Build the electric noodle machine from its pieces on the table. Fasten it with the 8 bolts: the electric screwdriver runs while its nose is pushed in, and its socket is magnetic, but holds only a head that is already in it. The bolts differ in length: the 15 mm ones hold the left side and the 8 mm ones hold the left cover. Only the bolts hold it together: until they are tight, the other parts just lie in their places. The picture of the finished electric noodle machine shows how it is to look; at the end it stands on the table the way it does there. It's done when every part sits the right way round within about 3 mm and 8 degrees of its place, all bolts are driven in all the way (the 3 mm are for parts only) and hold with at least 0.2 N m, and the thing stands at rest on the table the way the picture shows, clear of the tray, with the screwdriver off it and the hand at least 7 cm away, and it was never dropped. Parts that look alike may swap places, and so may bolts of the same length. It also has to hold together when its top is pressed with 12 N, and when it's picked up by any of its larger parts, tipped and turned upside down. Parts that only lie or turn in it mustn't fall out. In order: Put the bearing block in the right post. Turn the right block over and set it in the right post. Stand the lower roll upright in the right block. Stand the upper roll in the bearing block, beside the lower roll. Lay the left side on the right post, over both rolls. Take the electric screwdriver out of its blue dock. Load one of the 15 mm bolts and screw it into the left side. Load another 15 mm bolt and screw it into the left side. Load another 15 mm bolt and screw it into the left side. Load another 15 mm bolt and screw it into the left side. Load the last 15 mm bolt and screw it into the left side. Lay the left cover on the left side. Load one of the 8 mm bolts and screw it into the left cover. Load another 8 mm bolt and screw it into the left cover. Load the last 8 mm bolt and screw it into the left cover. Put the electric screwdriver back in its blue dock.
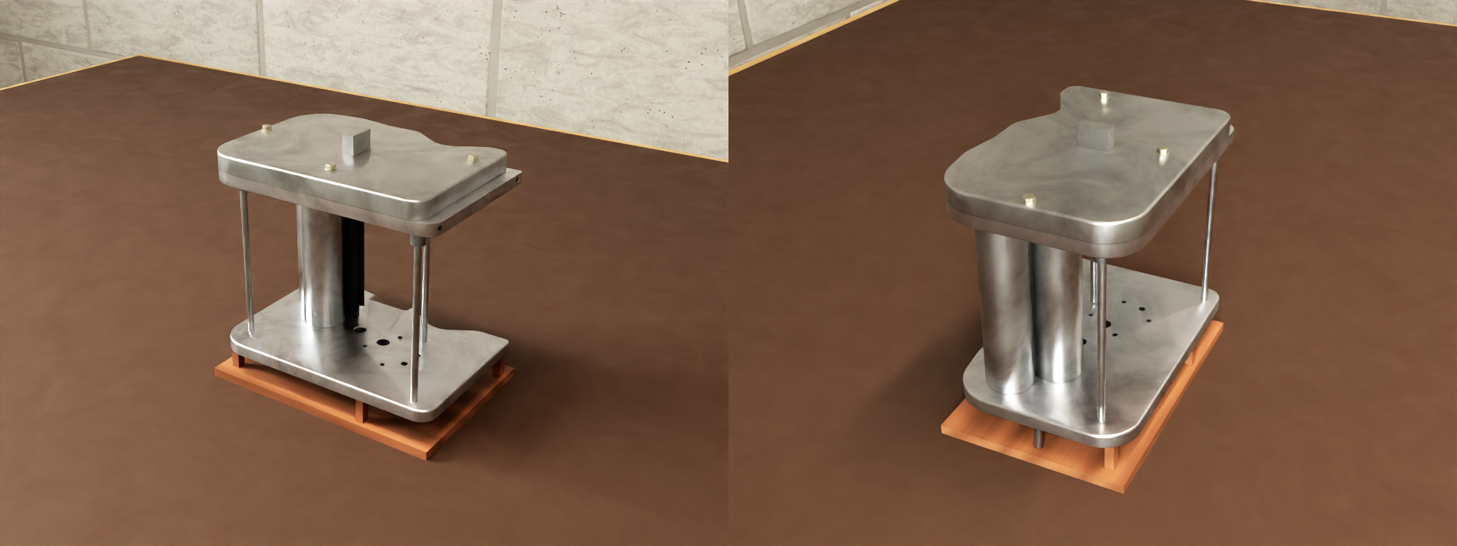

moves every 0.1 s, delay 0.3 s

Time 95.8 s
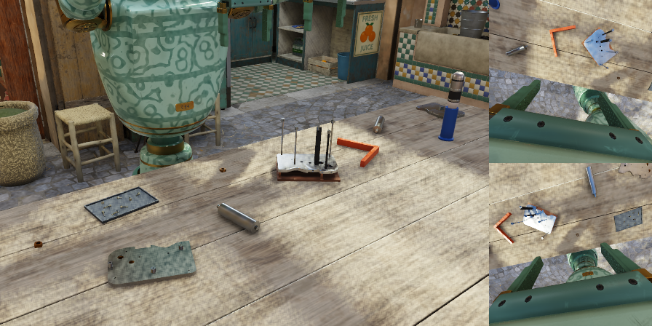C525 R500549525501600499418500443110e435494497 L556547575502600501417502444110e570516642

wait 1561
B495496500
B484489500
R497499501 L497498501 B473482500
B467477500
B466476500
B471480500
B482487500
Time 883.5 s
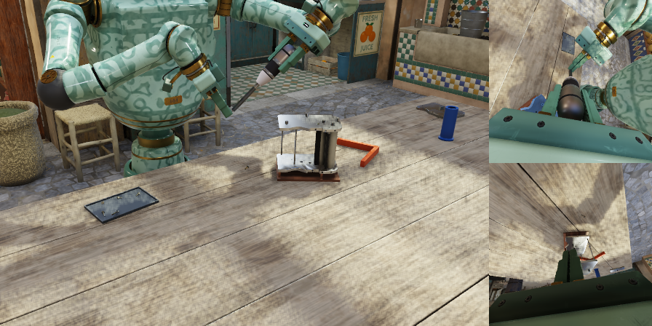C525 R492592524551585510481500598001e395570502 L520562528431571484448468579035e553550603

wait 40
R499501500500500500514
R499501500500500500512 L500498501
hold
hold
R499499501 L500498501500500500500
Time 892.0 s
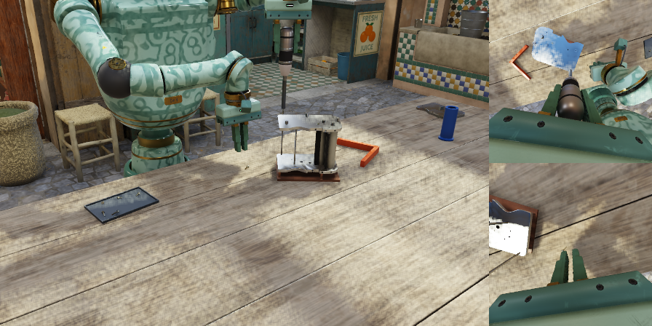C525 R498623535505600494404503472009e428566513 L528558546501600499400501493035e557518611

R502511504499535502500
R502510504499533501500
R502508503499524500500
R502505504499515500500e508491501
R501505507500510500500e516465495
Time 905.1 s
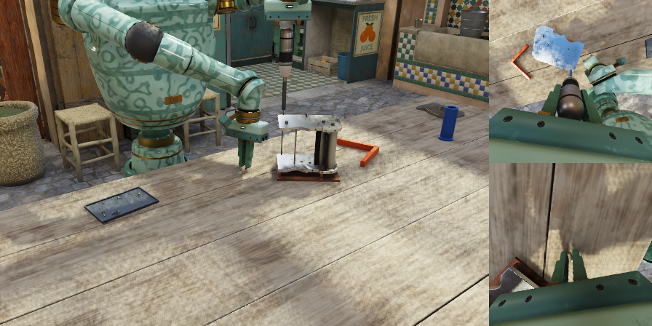C525 R500635539495600492415500553009e443546519 L528558546502600499400502493035e557518611

hold
hold
hold
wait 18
L499499500
L498499500
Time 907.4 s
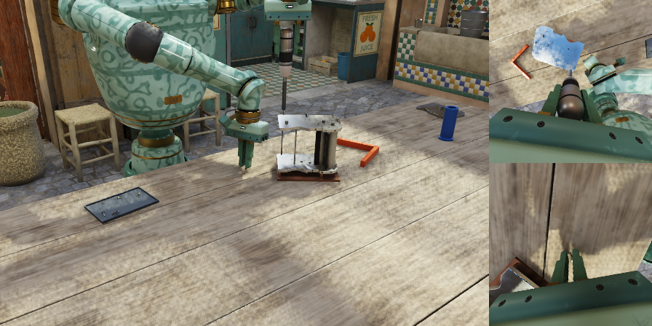C525 R500635539495600492415500553009e443546519 L528558546502600499400502493035e557518611

L498499499
L498500499
L499502500
L499502501
L499498500
L500498500
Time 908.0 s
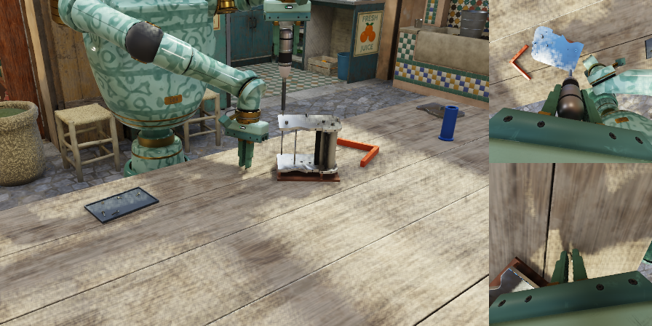C525 R500635539495600492415500553009e443546519 L527559546502600499400502493035e557518610

hold
hold
hold
hold
hold
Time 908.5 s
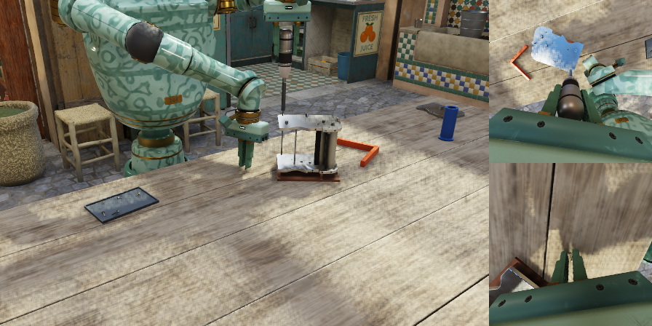C525 R500635539495599492415500553009e443547519 L527559546502600499400502493035e557518610

L499499501
L499500501
hold
L499500500
hold
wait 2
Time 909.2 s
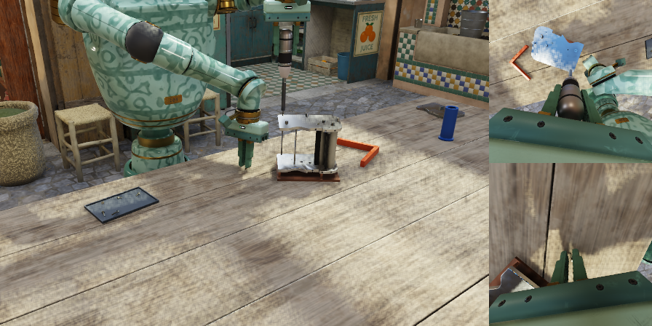C525 R500635539495599491415500553009e443546519 L527559546502600499400502493035e557518611

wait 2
L499498500
L499497500
hold
L499497501
L499497501
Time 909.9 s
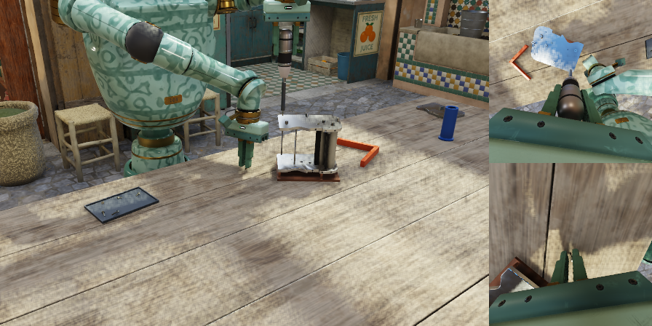C525 R500635539495600492415500553009e443547519 L527559546502600499400502493035e557518610

hold
hold
hold
hold
hold
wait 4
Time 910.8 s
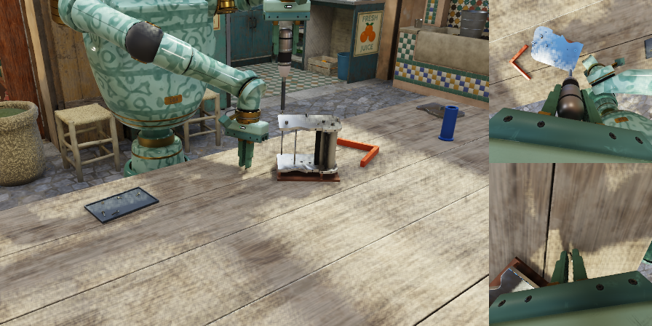C525 R500635539495600492415500553009e443546519 L527558546502600499400502493035e557518610

hold
hold
hold
hold
hold
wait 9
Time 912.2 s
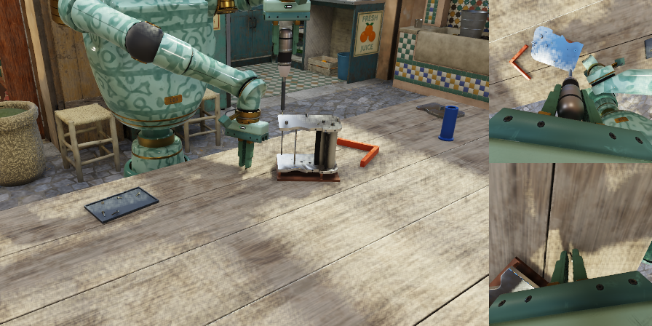C525 R500635539495600492415500553009e443546519 L527558546502600499400502493035e557518610

hold
hold
hold
hold
hold
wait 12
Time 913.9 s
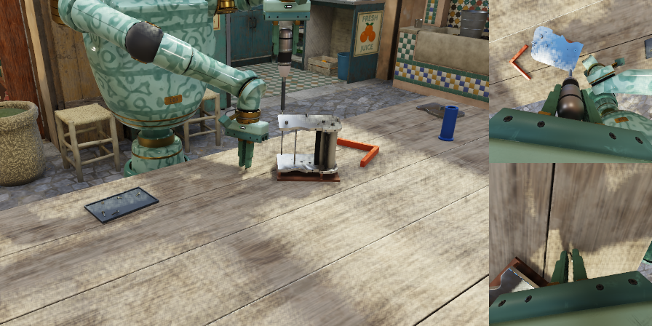C525 R500635539495600492415500553009e443546519 L527558546502600499400502493035e557518610

hold
hold
hold
hold
hold
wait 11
